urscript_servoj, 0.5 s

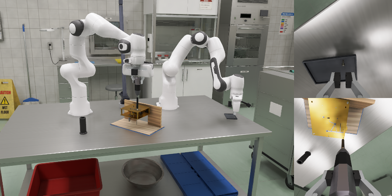R joints 11 6 27 112 -3 63 -98, 520 -11 332, 1 -1 -100, 67 75 0, 33. L joints -80 33 28 128 -34 27 37, 415 758 44, 0 0 -100, 88 -48 0, 8. Camera 2079 -364 663, -93 25 -26, 25 97 2
servoj([0.1870, 0.0978, 0.4798, 1.9597, -0.0609, 1.0916, -1.7168]) # right
rq_move(151) # right
servoj([-1.3909, 0.5676, 0.4913, 2.2256, -0.5887, 0.4747, 0.6425]) # left
rq_move(228) # left

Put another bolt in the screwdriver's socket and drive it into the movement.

servoj([0.1893, 0.1070, 0.4798, 1.9676, -0.0667, 1.0755, -1.7109]) # right
rq_move(255) # right
rq_move(226) # left
